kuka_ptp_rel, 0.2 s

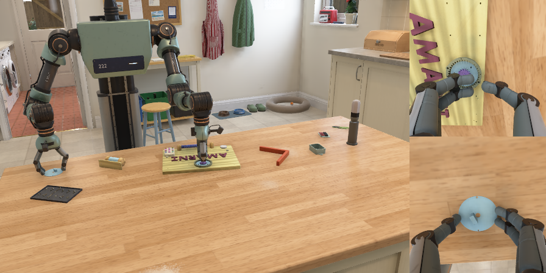R joints -10 28 116 28 -104 104, 362 -337 17, 0 -1 -100, -3 -100 1, 60, tips 0 -39 146, 12 38 147, -12 39 147. L joints 35 -1 68 -1 -103 164, 591 230 47, -1 0 -100, 96 -28 -1, 11, tips 0 15 130, 12 -14 131, -12 -14 130. Torso joints 698. Base. Camera 1840 -184 617, -89 30 -34, 33 94 -4

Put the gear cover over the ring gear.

R: PTP_REL {A1 0.08, A2 0.34, A3 0.59, A4 0.40, A5 -0.51, A6 0.42}
R: GRIP(60.9)
L: PTP_REL {A1 -0.06, A2 0.04, A3 0.14, A4 0.06, A5 -0.06, A6 -0.01}
L: GRIP(11.1)
